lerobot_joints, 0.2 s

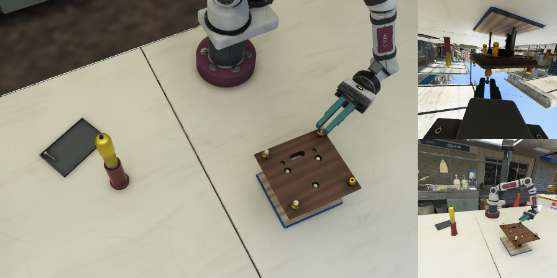R joints -47 63 97 -106 121 -58, 361 68 141, 35 -94 -2, 94 35 2, 11. Camera 719 -395 1005, -45 21 -87, 43 90 0
{"j1.pos": -47.0, "j2.pos": 63.2, "j3.pos": 96.6, "j4.pos": -105.7, "j5.pos": 120.7, "j6.pos": -58.2, "grip.pos": 13}

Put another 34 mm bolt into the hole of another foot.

{"j1.pos": -47.0, "j2.pos": 63.7, "j3.pos": 96.4, "j4.pos": -105.5, "j5.pos": 120.5, "j6.pos": -57.8, "grip.pos": 31}
